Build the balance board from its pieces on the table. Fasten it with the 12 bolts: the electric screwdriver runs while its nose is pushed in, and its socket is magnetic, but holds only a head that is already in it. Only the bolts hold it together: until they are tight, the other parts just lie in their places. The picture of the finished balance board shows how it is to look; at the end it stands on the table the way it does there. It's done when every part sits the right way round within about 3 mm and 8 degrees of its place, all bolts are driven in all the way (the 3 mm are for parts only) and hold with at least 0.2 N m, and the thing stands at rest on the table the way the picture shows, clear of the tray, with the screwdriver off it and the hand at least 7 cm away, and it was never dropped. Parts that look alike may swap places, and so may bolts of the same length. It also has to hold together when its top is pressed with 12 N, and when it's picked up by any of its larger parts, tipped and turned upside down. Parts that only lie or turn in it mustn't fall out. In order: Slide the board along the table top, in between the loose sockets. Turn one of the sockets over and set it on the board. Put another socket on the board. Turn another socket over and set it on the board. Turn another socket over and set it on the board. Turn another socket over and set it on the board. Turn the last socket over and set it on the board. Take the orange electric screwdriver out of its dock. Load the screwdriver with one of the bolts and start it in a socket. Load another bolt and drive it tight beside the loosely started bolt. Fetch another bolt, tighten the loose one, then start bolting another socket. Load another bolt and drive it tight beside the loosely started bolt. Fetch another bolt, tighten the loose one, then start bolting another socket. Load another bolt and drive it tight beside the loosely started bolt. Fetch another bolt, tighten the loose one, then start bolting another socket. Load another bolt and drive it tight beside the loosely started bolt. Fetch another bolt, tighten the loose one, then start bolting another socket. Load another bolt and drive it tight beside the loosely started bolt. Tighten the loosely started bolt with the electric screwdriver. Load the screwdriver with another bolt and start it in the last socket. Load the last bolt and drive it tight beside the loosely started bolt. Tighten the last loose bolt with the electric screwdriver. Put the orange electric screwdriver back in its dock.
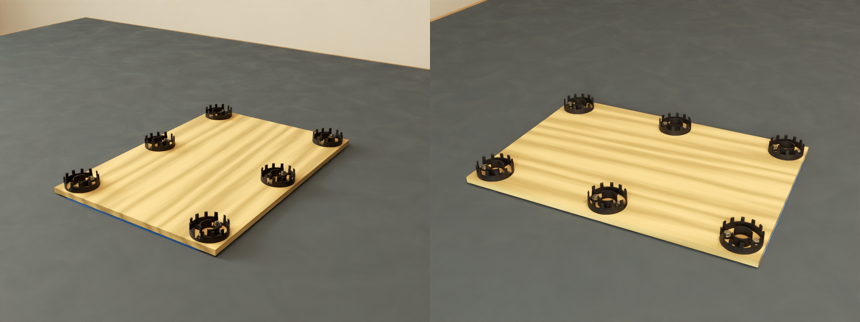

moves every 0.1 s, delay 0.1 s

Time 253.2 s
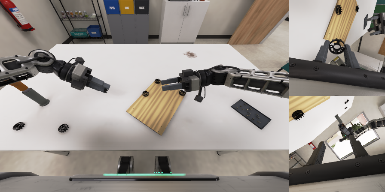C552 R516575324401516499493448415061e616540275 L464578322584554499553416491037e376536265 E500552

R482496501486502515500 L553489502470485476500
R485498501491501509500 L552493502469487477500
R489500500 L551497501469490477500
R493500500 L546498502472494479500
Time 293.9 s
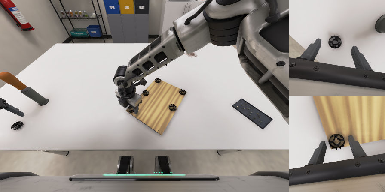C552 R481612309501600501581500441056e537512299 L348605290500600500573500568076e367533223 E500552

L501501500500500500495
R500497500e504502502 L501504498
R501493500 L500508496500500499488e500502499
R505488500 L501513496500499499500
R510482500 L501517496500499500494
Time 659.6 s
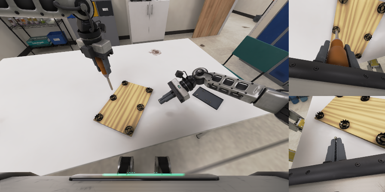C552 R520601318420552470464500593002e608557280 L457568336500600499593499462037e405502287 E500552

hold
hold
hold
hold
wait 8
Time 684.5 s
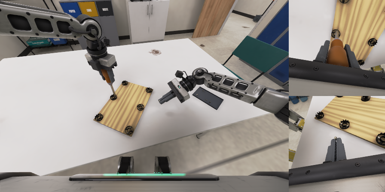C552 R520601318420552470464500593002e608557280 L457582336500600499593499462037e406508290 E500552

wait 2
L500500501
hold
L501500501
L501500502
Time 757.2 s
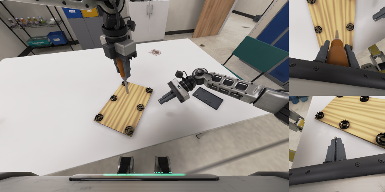C552 R520602319420552471466500594002e607557280 L486563326499600499573500432037e423497298 E500552

L551496490500515500500
L550500489500515500500
L544503491500513499500
L536504494500510499500e533502502
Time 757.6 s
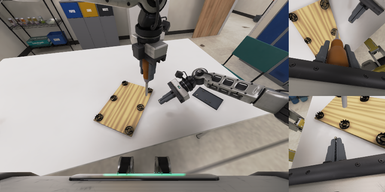C552 R520603319420552471466500594002e607557280 L508562321499600499556500417037e442498302 E500552

L526503496501507500500
L515502497501503500500
L507501498500501499500
L503501499
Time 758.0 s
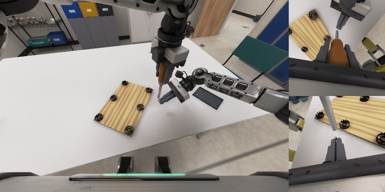C552 R520601318420552470464500593002e608557280 L518563318499600499550500413037e450498300 E500552

hold
L501500500
hold
L500499500
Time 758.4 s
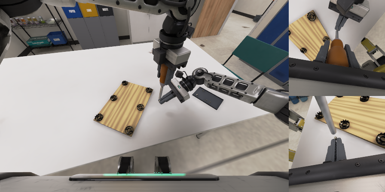C552 R520602318420552470464500593002e608557280 L519563318500600499550500413037e450498300 E500552

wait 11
L500501500
L501504500500501500500
L501506499500502501500
L500506499
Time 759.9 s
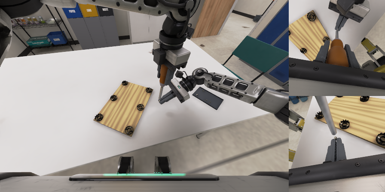C552 R520602318420552470464500593002e608557280 L519565318500600499549500413037e451499300 E500552

L500505499500501500500
R500499500 L500504500
L499503500
hold
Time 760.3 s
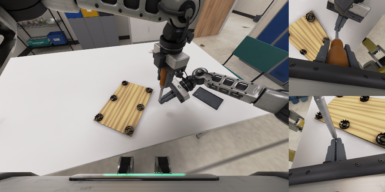C552 R520601318420552470464500593002e608557280 L519567318499600499547500412037e451500300 E500552

L500500500
L501501500
hold
L500501499500498500500
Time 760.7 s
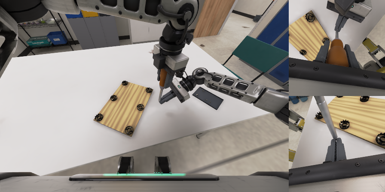C552 R521601318420552470464500593002e608557280 L520568318499600499547500412037e451500301 E500552

L500500500500495500500
L500500500500494500500
L500500501500493500500
L499500500500493500500
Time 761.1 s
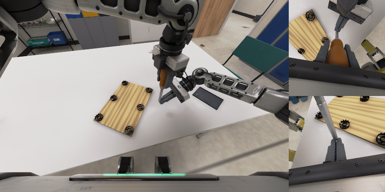C552 R520602318420553470464500593002e608557280 L520568318499600499553500415037e451500300 E500552

L499500500500493500500
L500500499500493500500
L501500499500494501500
L501500500500494501500
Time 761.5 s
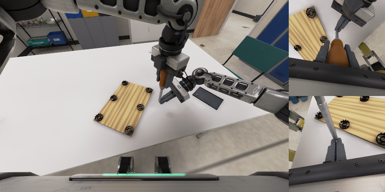C552 R520602318420553470464500593002e608557280 L519568318500600499562499421037e451499300 E500552

L500500501500493500500
L499500500500493499500
hold
R500500500 L500500499500501500500
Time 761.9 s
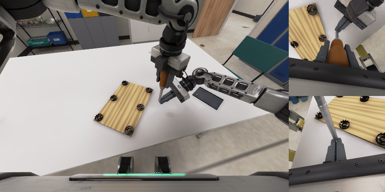C552 R520601318420552470464500593002e608557280 L519568318500600499570500428037e451499300 E500552

L500500500500504500500
hold
hold
hold
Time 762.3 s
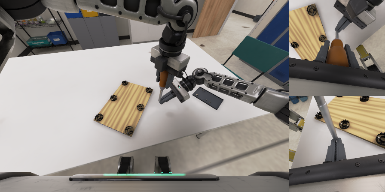C552 R520602318420552470464500593002e608557280 L519568318500600500567500426037e451499300 E500552

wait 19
R500500500500500501514
R500500500500500501507
hold
hold
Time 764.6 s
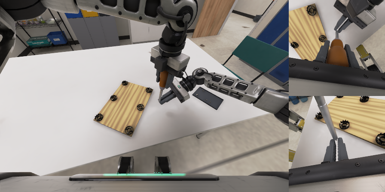C552 R520601318420552470464499593007e608557280 L519569318500600499567500426037e451499300 E500552

L500498500
R502499501 L499496500
R505497502499501499500 L496493502500499500500
R510494503495503496500 L488490504500498500500
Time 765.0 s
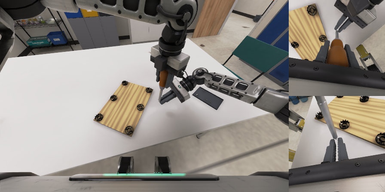C552 R521601318420552470465500594007e608557280 L519568318500600499567500426037e451499300 E500552

R517492503490507493500 L478489507500496500500
R526489504483513487500 L467489509500494500500
R534488505475519482500 L460491511500492501500
R541489506469526477500 L454495512500491501500
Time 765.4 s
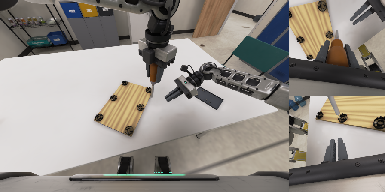C552 R532596320425559471486529595007e613549278 L505563322500600500574500433037e438496298 E500552

R543492506468529475500 L451500513500490500500
R536495504474526479500 L450503514500490500500e461501490
R528498502480521484500 L450507515500490500500
R525500502482519486500 L452511515500490500500
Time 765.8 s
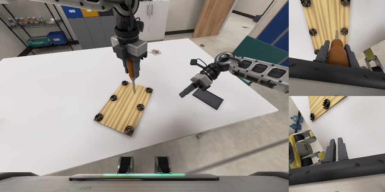C552 R547594323434570473531559575007e617543276 L486564327500600500582500443037e425496295 E500552

R525500503484519486500 L454514515500490501500
R525500502485519486500 L457517513500491501500
R524501502485520487500 L461518512500492500500
R525502502485520487500e503490498 L469518509500493500500e484508494
